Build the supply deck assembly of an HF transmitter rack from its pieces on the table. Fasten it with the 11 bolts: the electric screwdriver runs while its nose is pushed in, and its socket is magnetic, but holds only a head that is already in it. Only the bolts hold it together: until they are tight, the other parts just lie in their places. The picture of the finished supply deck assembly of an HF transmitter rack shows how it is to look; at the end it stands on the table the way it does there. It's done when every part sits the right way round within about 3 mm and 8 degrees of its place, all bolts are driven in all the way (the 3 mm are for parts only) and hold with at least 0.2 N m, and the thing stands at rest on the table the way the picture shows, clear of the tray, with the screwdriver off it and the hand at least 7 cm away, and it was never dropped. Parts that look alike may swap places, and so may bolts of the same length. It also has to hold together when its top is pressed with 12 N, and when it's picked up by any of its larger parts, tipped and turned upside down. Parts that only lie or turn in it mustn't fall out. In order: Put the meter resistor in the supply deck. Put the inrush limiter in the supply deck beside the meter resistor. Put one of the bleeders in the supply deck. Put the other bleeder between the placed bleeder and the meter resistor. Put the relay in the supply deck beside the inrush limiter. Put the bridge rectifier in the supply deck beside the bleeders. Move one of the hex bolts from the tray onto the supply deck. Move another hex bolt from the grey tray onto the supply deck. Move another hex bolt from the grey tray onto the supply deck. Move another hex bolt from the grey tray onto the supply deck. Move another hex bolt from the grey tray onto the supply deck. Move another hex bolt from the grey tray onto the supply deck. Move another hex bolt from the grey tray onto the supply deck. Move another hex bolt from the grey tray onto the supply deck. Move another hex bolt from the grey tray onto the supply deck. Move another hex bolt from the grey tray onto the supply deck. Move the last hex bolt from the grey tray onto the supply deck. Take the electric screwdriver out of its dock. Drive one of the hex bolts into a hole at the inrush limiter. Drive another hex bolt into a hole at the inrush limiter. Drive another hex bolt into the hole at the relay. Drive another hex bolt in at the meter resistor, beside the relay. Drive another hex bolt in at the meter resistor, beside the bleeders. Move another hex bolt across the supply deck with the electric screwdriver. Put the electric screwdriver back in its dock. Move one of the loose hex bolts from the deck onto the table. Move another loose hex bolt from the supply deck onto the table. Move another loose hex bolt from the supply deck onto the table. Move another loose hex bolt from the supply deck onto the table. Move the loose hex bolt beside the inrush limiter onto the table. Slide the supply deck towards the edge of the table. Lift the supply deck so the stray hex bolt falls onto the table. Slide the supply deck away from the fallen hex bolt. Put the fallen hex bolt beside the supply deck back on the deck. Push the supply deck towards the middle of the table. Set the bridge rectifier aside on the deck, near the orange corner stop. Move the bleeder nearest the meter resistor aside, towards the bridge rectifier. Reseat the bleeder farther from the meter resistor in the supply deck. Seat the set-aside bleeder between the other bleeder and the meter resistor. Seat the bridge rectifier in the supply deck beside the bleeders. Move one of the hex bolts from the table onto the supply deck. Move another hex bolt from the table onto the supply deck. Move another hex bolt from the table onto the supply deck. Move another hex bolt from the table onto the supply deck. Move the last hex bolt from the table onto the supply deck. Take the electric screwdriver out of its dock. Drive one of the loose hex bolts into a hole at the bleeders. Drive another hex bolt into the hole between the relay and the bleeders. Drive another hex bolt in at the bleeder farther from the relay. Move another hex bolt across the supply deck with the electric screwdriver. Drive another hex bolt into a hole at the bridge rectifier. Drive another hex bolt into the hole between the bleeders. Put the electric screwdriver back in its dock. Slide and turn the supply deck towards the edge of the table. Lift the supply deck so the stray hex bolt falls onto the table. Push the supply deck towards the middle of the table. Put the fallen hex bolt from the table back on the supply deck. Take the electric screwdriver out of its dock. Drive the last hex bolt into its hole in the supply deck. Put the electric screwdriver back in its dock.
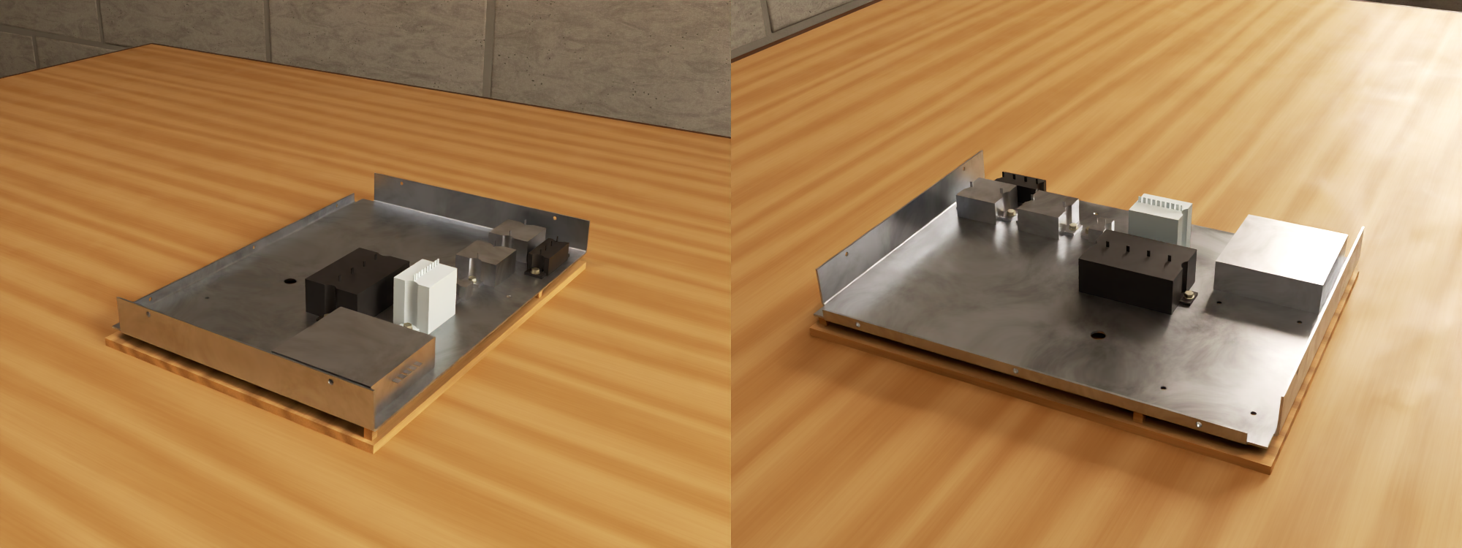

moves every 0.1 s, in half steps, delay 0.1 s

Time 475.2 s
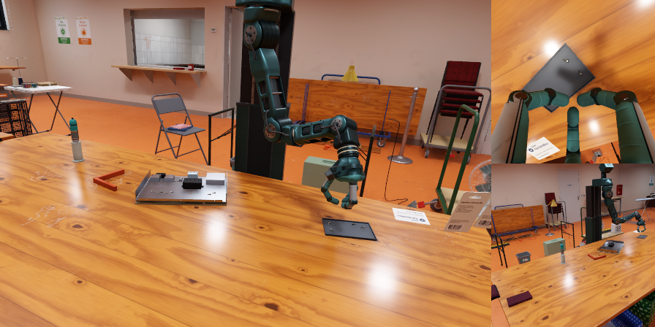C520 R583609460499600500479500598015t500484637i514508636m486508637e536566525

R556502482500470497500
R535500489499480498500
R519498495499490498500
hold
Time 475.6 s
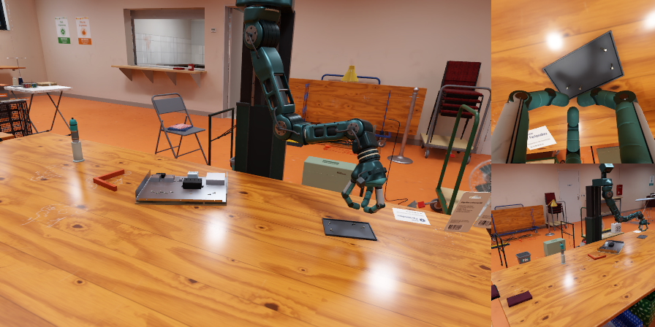C520 R596609457499600500457500590015t500484637i514508636m486508637e543562519

hold
hold
hold
hold
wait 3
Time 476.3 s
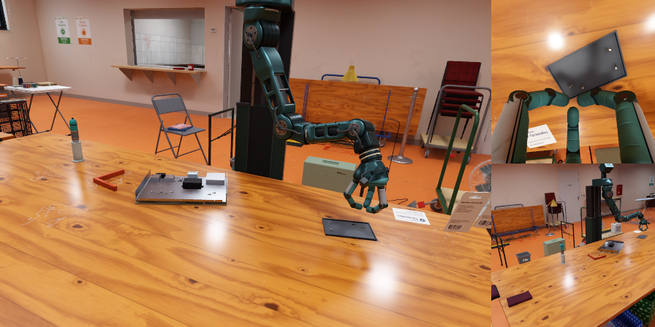C520 R597609456500600500456500590015t500484637i514508636m486508637e543561519

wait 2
R500502500
R501506502500502500500
R504514502500504500500
R508526504500506500500
R509538505500508500500
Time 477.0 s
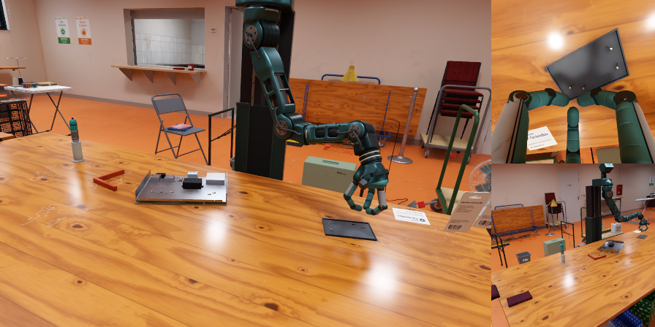C520 R597611457500600500457500590015t500484637i514508636m486508637e544561519

R508546506500508500500
R505548506500508500500
R505542503
R507534502499504498500
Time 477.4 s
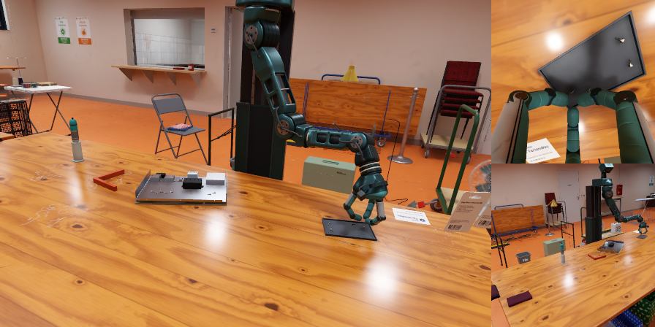C520 R599621458500600500463500593015t500484637i514508636m486508637e545561520

R505524503
R503518503
R500512500
R499508498
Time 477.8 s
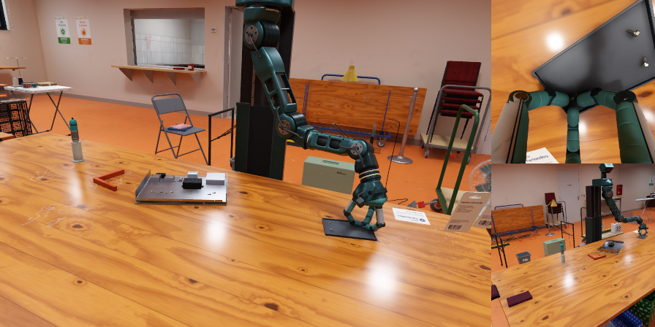C520 R600626458500600500464501593014t500484637i514508636m487508636e545561520

hold
R497508500t500504500i497498500m502499501
Rt500505500i496498500m503498501
R497506503500498503500t500505500i496498500m503498501
